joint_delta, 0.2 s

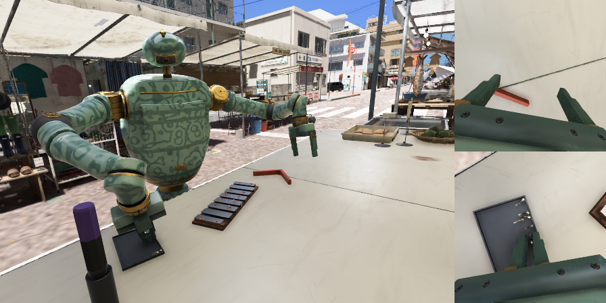R joints 95 39 -100 69 140 -102 64, 544 -259 21, -32 18 -93, 11 98 16, 12. L joints 49 67 -29 109 107 -114 -35, 504 412 103, 21 0 -98, 96 -18 20, 105. Torso joints 224. Base. Camera 1112 -370 374, -81 53 -25, 56 83 -5

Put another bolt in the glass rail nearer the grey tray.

R498498500498499501499495 B500500500
